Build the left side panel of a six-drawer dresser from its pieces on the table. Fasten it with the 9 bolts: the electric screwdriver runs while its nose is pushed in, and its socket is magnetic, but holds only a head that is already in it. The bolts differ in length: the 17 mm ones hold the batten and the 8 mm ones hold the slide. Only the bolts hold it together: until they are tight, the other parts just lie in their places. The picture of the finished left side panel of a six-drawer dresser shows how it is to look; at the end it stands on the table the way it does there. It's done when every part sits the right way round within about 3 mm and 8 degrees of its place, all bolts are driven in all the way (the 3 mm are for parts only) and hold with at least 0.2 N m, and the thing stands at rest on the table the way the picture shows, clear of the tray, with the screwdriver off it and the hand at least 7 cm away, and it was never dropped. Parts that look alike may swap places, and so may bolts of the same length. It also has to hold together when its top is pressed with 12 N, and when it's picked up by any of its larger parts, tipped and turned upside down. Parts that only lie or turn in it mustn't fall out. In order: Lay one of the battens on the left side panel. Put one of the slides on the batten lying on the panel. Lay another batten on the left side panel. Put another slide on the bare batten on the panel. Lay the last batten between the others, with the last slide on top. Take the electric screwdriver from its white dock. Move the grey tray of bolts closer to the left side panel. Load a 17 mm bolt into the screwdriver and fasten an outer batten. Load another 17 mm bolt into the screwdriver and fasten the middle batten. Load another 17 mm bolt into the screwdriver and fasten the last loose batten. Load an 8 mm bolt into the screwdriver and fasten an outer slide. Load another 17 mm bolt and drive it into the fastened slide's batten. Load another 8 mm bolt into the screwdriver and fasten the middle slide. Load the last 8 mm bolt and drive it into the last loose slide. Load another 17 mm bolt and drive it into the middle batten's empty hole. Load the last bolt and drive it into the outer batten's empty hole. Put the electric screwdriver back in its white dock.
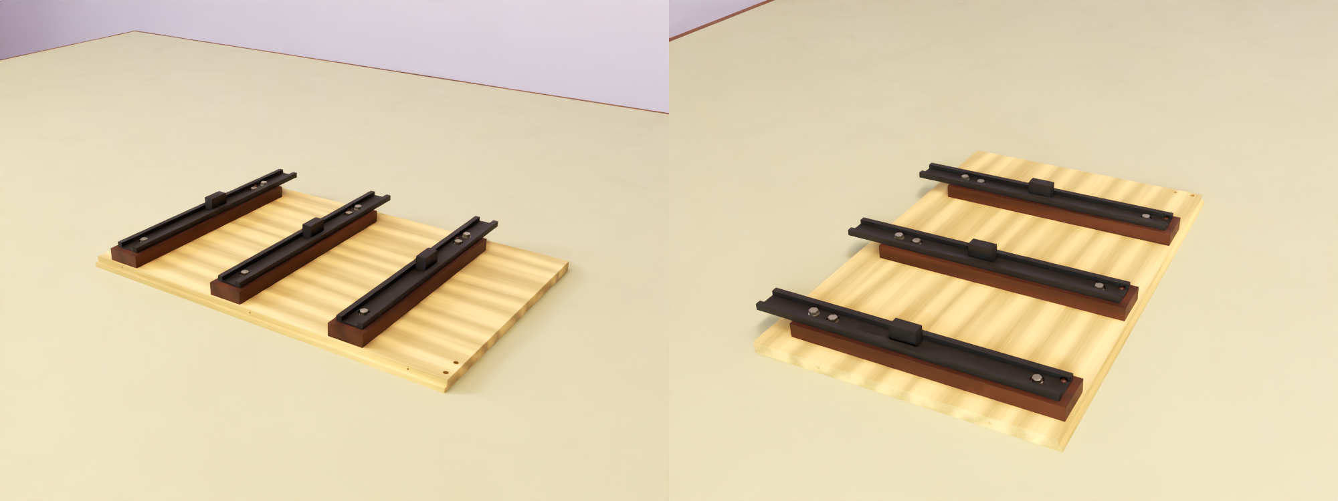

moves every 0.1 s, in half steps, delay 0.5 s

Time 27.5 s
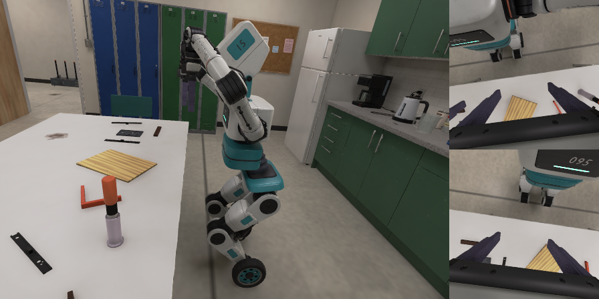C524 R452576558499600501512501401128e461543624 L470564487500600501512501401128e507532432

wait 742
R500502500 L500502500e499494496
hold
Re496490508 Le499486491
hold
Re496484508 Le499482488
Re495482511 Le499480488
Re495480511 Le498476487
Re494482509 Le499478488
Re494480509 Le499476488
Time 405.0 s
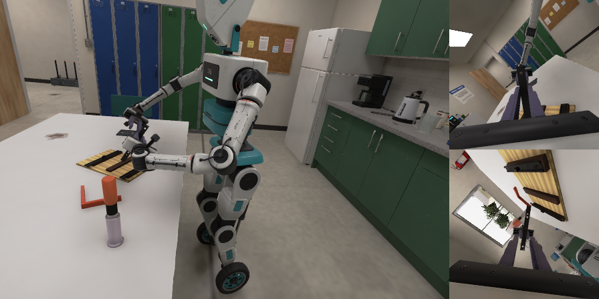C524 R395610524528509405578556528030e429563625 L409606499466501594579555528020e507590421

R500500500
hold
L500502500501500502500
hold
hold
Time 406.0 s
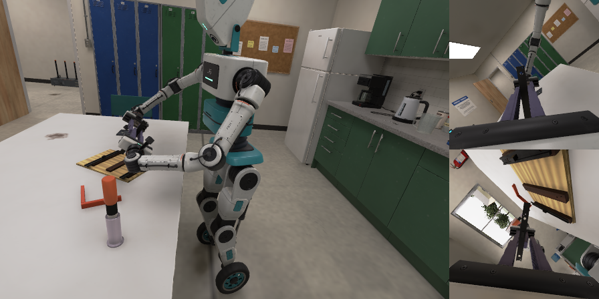C524 R398611515528509405578556528030e428566622 L406604506471490595578556529020e497593432

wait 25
R501500494
R503502483
R506502470500502500500
R507502460500502500495
R506500462
R504498471501502502491
R504498481
R504500488500500500500
hold
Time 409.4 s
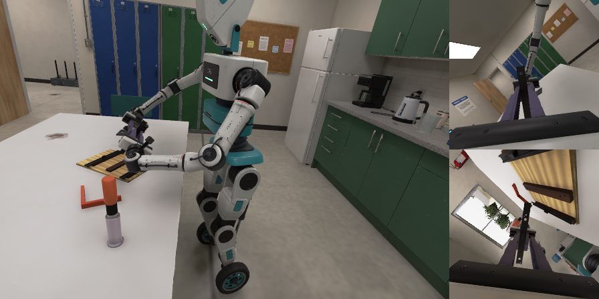C524 R399611510528509404578556528030e427567621 L406604506471490595578556529020e497593432

hold
R500500500500500500478
hold
hold
hold
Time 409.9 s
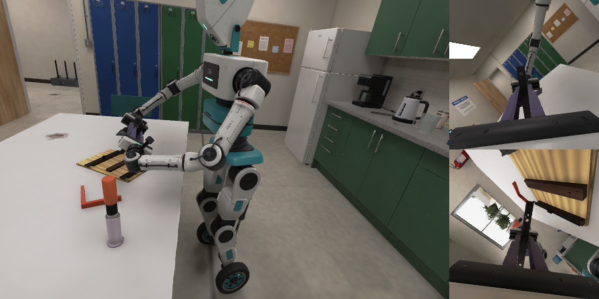C524 R400611504527509404578556527021e426568618 L406604506471490595578556529020e497593432

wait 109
L502500499500500500518
hold
hold
L500500500
hold
hold
hold
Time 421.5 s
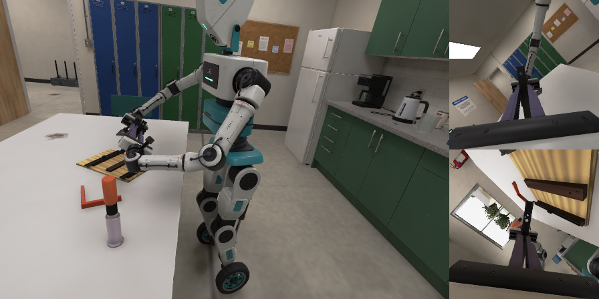C524 R400611504527509404578556528007e426568618 L406604505471490595578556530020e497593432

hold
L501500497
L502502489
L507502474
L513502455
R500498500499498503500 L516500441497502499500
R501498497502490511500 L520500432494504499500
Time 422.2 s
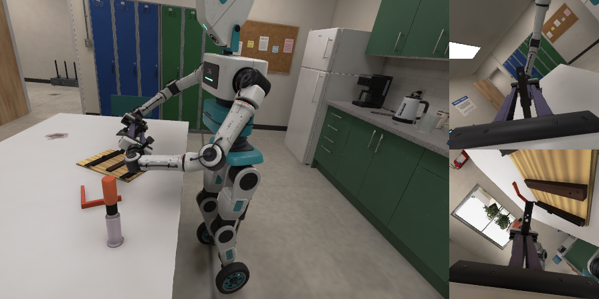C524 R400611504527509404578556527007e426568618 L406604505471489595578556529038e498593432

R500498493503480519500 L521500426488506501505e506472458
R499500491507468532500 L522492421478512503500
R496500491508460541500 L522480418466518503500
R494504492511456546500 L523470415459520503500
R493508493512456547500 L520466415456520503500
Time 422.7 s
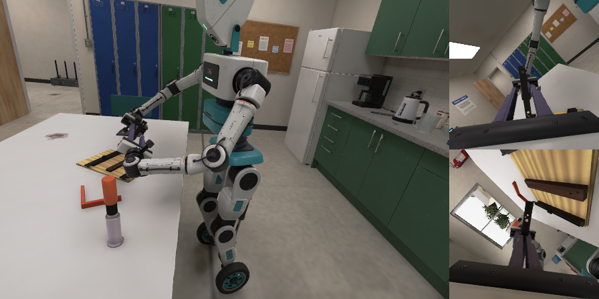C524 R400611504528510405577558529007e426568618 L409604495472491596578556528038e500592428

R493510493512456547500 L520468410455518501500
R493514493511456546500 L519472406454514499505e488420457
R491516494513458544500 L516476401453510498500
R487518494514458546500 L512480399452508496503
R485520496515458548500 L515482399450506497500
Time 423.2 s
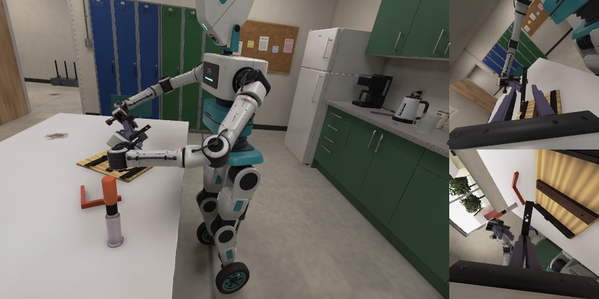C524 R400611502552531420539575554007e417564605 L415599472485518597579562501043e500579414

R482524495515458548500 L519480399450504497500
R482526495513460549500 L520482396451500494500
R479528494516460549500 L517484392451496494505
R479530494516462549500e495460463 L516486391451494494500e512448485
R478530493517462551500 L515484389453490495500
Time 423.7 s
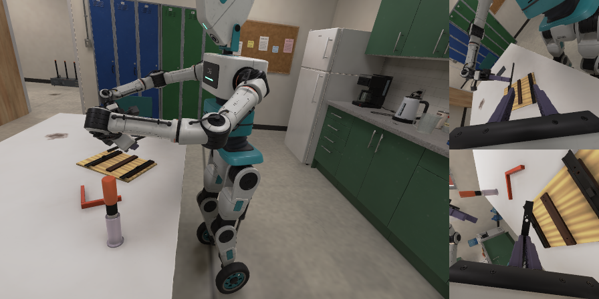C524 R397616500559563450479572567007e409554587 L420593446496559581578552466051e497558403

R478530496519464550500 L513484390453486495500
R478532496518466546500 L513486390455484494505
R481534496515472541500 L512488391458482494500
R486538497511480531500 L512494396461482495500
R492542498507488517500 L511508418468484495500
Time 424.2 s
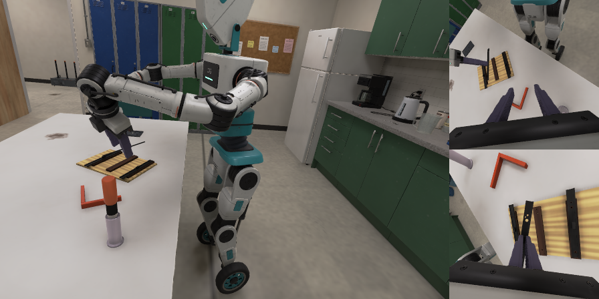C524 R391624499531594483424535554007e407542573 L425587413498591542582526450056e499541398

R496544501502496506500 L507518445477490498500
R497536502 L504522473487496499500
R500522500 L504520492496498501504
hold
R500502500 L500504500500500500500
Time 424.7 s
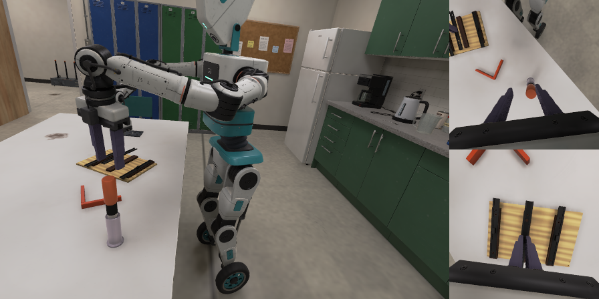C524 R387633498502600499407502537007e407539566 L429585387499600509590505457061e501535397

R500500500 L499500503500500500497
hold
hold
hold
hold
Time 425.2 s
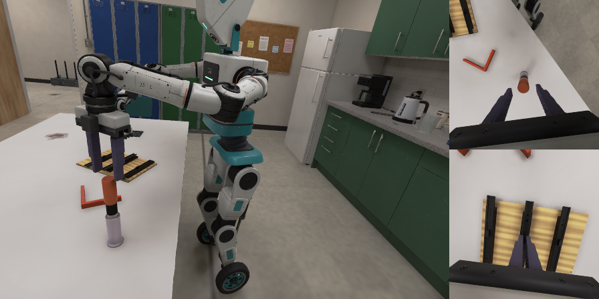C524 R386640498500600499407501537007e408543564 L430589382499600501592501460065e503537396

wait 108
R500500500
R502504499
R503506501502498499500
R501506502
R498506501
R500506500
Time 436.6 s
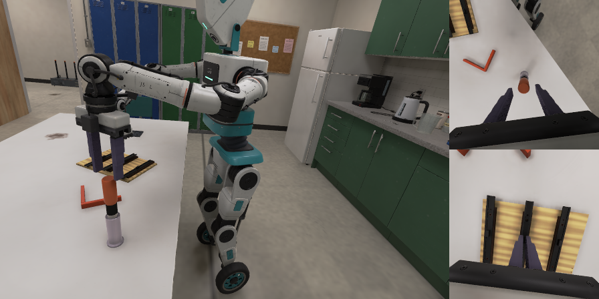C524 R386640498500600499407501537007e408543564 L430589382499600501592501460062e503537396

R500504500
R500504500
R500504500
hold
hold
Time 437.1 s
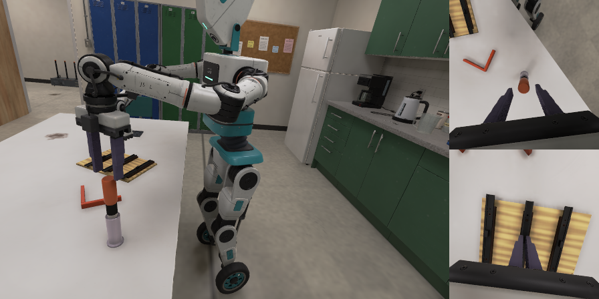C524 R387642498501600500407501536007e409544563 L430589382499600501592501460062e503537396

hold
hold
hold
hold
hold
hold
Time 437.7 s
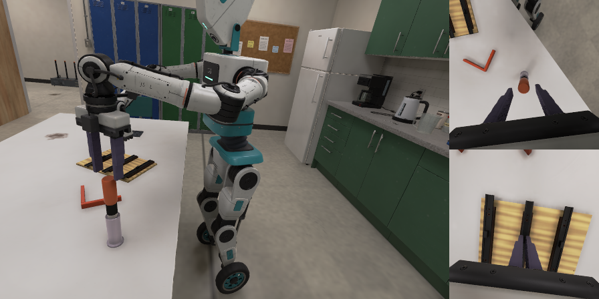C524 R387642498501600500407501536007e409545563 L430589382499600501592501460062e503537396

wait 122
L499506498
L499518498e502498499
L500532500
L500544500
L499558503499500498500
L499564506
L499560506500500500497
L499548503
L498534501500500500495
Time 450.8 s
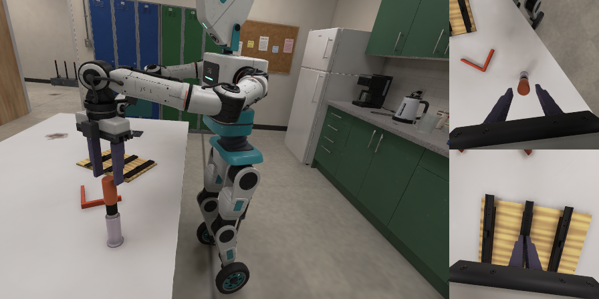C524 R387642498501600500407501536007e409545563 L430594382499600501592501460062e503537396

L497520499500500500505
L497512499
hold
hold
L500498500500500500460
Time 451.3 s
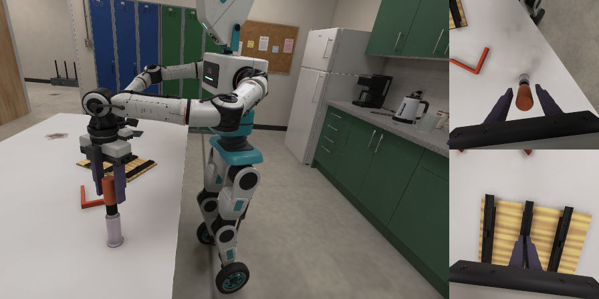C524 R387642498501600500407501536007e409545563 L430609383500600501592500461060e503543397

L500498500500500500460
L500500500500500500460
hold
L500500500500500500460
L497500499500500500490
R500502500500500500500 L497500499501500502490
L498500501501500502490
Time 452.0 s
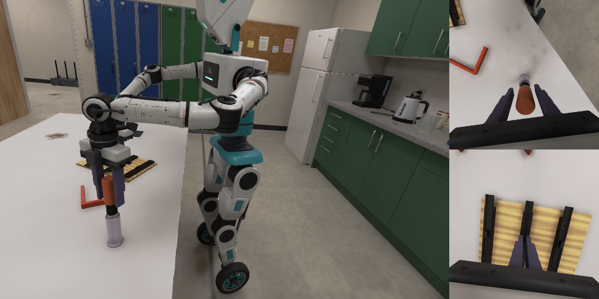C524 R387642498501600500407501536007e409545563 L429612383500600501592500461057e503544397

hold
hold
hold
hold
hold
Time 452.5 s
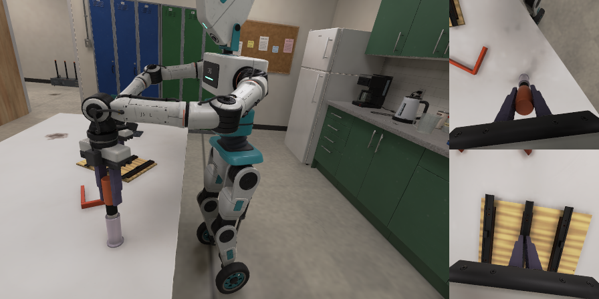C524 R387642498501600500407501536007e409545563 L430612383501600501592500461035e503544397

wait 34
R500502500500500500515
hold
hold
hold
hold
hold
R500498500
R500492500 L498498501
R498482501 L498494501
R498464501 L498490501
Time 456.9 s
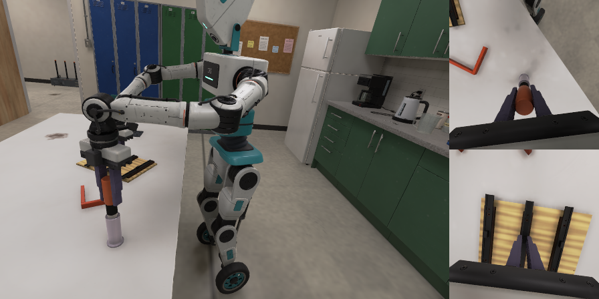C524 R387643498501600500407501536022e409545563 L430612383501600501592500461035e503544397

R499450503500500500506 L500486500
R497444514500504500500 L500482500
R492448532500508500511 L499476498
R487468557500516500500 L499474498
R483490579502522499521 L500474500
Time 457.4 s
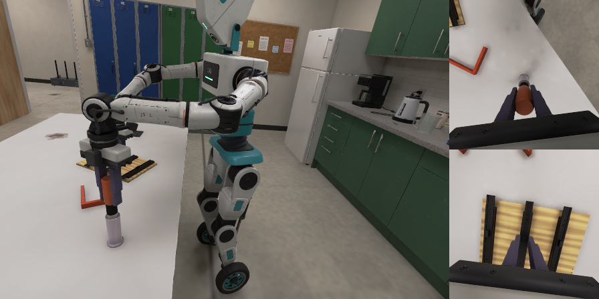C524 R387640498501600500407501536022e409544563 L430611383501600501592500461035e503544397

R476504590501526497500 L500474500
R473506593499528498530 L502472499
R472506595500528500500 L502472499
R474504594500526500510e509490568 L500472500
R474506594502526499500 L500470500
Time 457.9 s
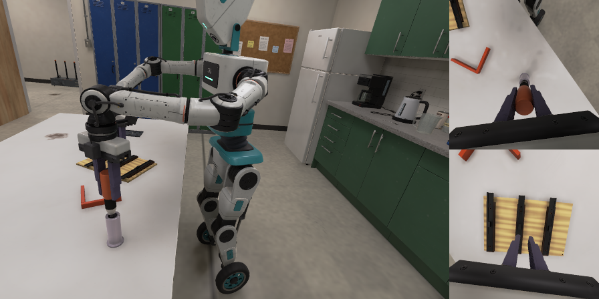C524 R384628507500600500410500544022e406535573 L429606382500600501592500461035e503543397

R473508597502528499509 L501468502
R476508598500528500500 L501472502
R475506596501528502510 L501472502
R475506596501528502500 L500472500
R474508594502528499510 L499472498
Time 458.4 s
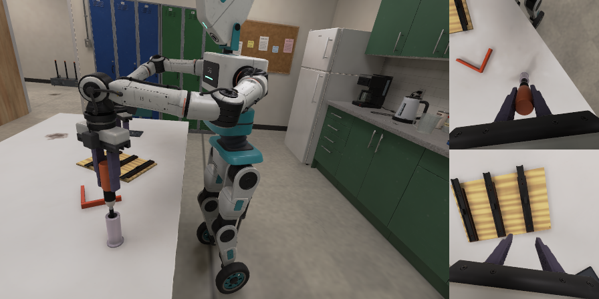C524 R376630535501600499426501568062e408533597 L429598382500600501592500461035e503539396

R475508593502528499500 L500470500
R478508594500528500509 L499470503
R480510597500528500500 L499472503
R480510597500526500510 L499472503
R477508592500526500500 L500474500
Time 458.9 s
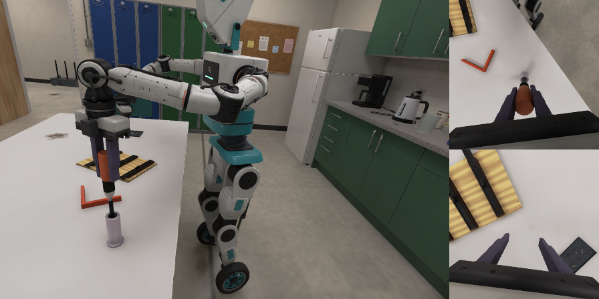C524 R369631559500600499445500583090e413534611 L430591382500600501592500461035e502537396

R474506591500528500509 L500476500
R474506591501528502500 L501478502
R475510586501526502505 L501480502
R480520568500520500500 L500482500
R486528548502514499500 L500488500
